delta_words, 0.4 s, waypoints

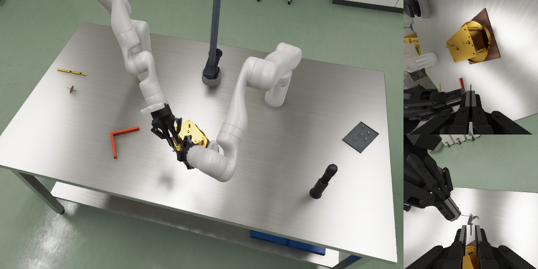R -121 1049 676, 36 71 -60, -92 39 -8, 14. L -77 1041 628, -36 71 60, 7 67 -74, 0. Camera 1235, -1 83 56, 100 1 0

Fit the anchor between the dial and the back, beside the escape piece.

R left 4 up 8 away 15 tipaway 5 cw 2 tipright 6 open 48 L down 1 tipaway 0
